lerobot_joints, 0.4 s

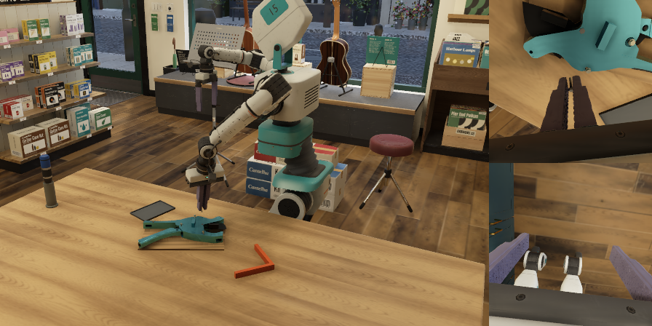R joints 102 19 -84 82 -80 101 -115, 485 -64 262, 0 0 -100, -1 -100 0, 128. L joints 49 134 -95 117 122 -42 -73, 143 546 70, 20 -15 -97, 58 81 -1, 8. Torso joints 327. Base. Camera -689 1866 868, 42 -83 -37, -89 -45 1
{"right_j1.pos": 102.4, "right_j2.pos": 18.7, "right_j3.pos": -84.0, "right_j4.pos": 81.7, "right_j5.pos": -79.5, "right_j6.pos": 101.4, "right_j7.pos": -114.9, "right_grip.pos": 100, "left_j1.pos": 49.2, "left_j2.pos": 134.1, "left_j3.pos": -95.1, "left_j4.pos": 116.8, "left_j5.pos": 122.2, "left_j6.pos": -41.5, "left_j7.pos": -73.5, "left_grip.pos": 6, "t1.pos": 326.7, "forward.pos": 0.0, "left.pos": 0.0, "turn_left.pos": 0.0}

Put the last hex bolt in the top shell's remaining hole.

{"right_j1.pos": 102.4, "right_j2.pos": 18.6, "right_j3.pos": -84.0, "right_j4.pos": 81.7, "right_j5.pos": -79.6, "right_j6.pos": 101.3, "right_j7.pos": -114.9, "right_grip.pos": 100, "left_j1.pos": 64.6, "left_j2.pos": 133.4, "left_j3.pos": -102.9, "left_j4.pos": 103.1, "left_j5.pos": 129.7, "left_j6.pos": -64.1, "left_j7.pos": -113.9, "left_grip.pos": 0, "t1.pos": 326.8, "forward.pos": 0.0, "left.pos": 0.0, "turn_left.pos": 0.0}
